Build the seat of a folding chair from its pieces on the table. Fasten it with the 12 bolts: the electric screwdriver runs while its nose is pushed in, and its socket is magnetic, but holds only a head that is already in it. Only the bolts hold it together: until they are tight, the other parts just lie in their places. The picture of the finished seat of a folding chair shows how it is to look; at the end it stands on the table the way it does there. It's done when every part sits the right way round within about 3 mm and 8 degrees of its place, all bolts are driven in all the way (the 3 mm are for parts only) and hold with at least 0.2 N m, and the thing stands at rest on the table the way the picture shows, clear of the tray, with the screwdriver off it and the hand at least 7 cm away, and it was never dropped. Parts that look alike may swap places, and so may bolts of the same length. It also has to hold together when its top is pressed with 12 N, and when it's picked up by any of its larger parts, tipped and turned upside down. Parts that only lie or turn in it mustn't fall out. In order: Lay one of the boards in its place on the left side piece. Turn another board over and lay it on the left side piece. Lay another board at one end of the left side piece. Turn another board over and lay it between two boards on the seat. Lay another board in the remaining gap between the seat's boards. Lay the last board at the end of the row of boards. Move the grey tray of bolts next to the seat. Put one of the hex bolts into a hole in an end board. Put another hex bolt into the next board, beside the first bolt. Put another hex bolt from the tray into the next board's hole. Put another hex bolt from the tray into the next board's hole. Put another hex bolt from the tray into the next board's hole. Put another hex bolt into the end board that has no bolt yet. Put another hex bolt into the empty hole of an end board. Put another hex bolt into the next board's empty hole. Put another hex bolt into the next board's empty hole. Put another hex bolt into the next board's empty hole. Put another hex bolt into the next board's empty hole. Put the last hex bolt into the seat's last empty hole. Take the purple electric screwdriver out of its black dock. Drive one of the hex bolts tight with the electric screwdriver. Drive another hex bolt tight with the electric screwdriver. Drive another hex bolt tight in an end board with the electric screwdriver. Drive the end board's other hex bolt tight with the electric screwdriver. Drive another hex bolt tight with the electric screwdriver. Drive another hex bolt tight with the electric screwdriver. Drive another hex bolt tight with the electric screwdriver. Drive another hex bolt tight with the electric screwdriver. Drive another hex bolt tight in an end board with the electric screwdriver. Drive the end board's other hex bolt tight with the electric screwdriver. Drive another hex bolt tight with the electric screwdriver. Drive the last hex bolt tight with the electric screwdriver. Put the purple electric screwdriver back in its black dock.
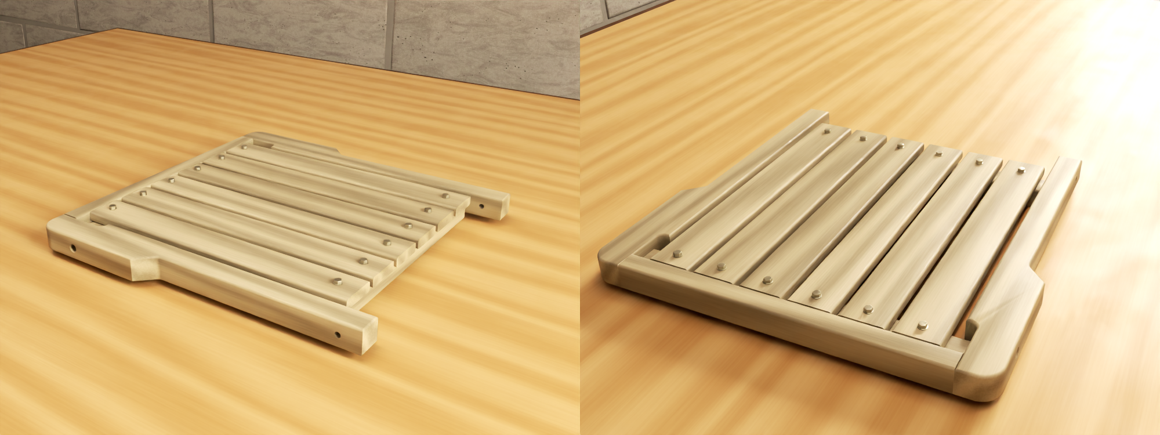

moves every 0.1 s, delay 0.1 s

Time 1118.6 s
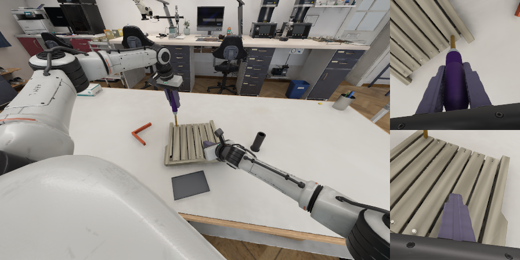C542 R513627364469557576593501537000e573563255 L473595404510597521408501540030e418528332 E538542

hold
hold
hold
hold
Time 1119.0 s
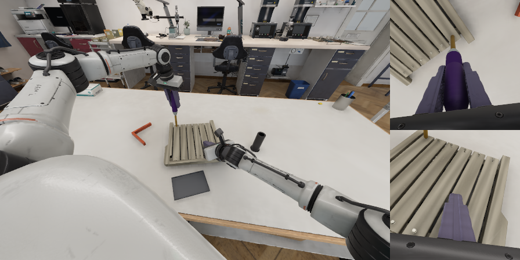C542 R513627364469557576593501537000e573563255 L473595403510597521408501540030e418528332 E538542

L500507500
hold
L500507501
L500507501499500500500
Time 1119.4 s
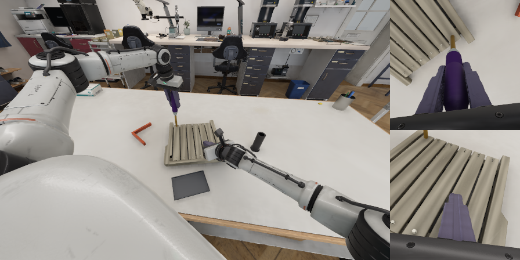C542 R513627364469557576593501537000e573563255 L473595403510597521408501540030e418528332 E538542

hold
L500507500
hold
hold
